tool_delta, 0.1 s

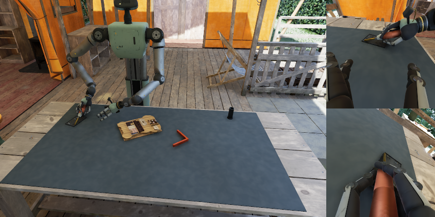R -688 941 1483, -18 50 -85, -88 -47 -9, 27, tips 0 -15 144, 23 -5 145, 0 30 146, -23 -1 145. L -494 899 1447, -90 42 9, 10 0 99, 126, tips 0 76 145, 23 -102 130, 0 -74 147, -23 -102 129. Base. Camera 987, 0 52 86, 100 0 0

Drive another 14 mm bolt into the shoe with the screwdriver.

R502500501503501520485t500522489i500501501m500468488r500500500 L500500500t500500500i500498498m500500500 B500500500
